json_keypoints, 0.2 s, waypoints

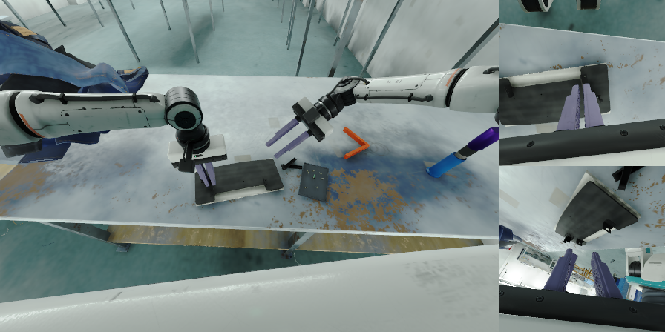R 490 -123 140, -23 79 -57, -86 -44 -25, 36. L 421 86 94, 1 0 -100, -11 99 0, 8. Base. Head -6 54. Camera 143 -8 538, 59 -6 -81, -10 -99 0
{"right": {"points": [517.6, -217.6, 208.4, 513.8, -110.9, 146.9, 465.5, -135.6, 132.6]}, "left": {"points": [420.0, 85.6, 213.6, 419.3, 99.9, 93.6, 422.2, 72.0, 93.6]}, "base": [0.0, 0.0, 0.000], "head": [-0.105, 0.941]}

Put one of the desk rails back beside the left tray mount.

{"right": {"points": [520.8, -227.1, 207.4, 527.0, -135.7, 123.9, 474.7, -165.9, 110.0]}, "left": {"points": [419.9, 85.7, 214.3, 419.1, 100.5, 94.3, 422.2, 71.7, 94.2]}}
